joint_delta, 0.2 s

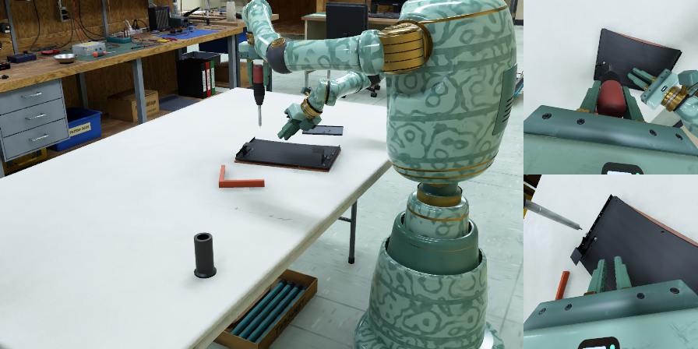R joints 64 10 -88 101 47 -107 -26, 498 36 76, 67 6 -74, -35 -85 -39, 16. L joints 89 4 -61 60 120 -139 26, 586 44 246, -1 0 -100, -97 -22 1, 36. Torso joints 295. Base. Camera -322 1530 648, 48 -79 -38, -86 -51 -2

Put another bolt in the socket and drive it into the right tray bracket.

R495471522450530540493500 L479522537501476478348490
